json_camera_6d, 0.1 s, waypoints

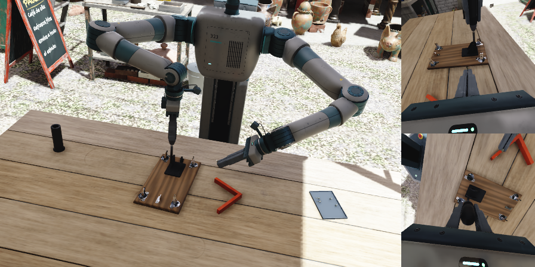R -110 4 1486, -7 83 55, -1 55 -84, 33. L 79 116 1458, -81 39 43, 19 -52 83, 2. Base. Camera 982, 8 -84 -54
{"right": {"position": [-0.110, 0.004, 1.486], "rotation": [0.997, 0.068, 0.031, -0.011, 0.548, -0.836], "gripper": 0.033}, "left": {"position": [0.079, 0.116, 1.458], "rotation": [-0.551, -0.757, -0.351, 0.191, -0.523, 0.830], "gripper": 0.002}, "base": [0.000, 0.000, 0.000]}

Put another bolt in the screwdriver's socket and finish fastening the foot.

{"right": {"position": [-0.111, 0.008, 1.488], "rotation": [0.998, 0.059, 0.034, -0.004, 0.543, -0.840], "gripper": 0.023}, "left": {"position": [0.080, 0.116, 1.458], "rotation": [-0.552, -0.758, -0.347, 0.191, -0.520, 0.832], "gripper": 0.000}, "base": [-0.001, 0.000, 0.000]}
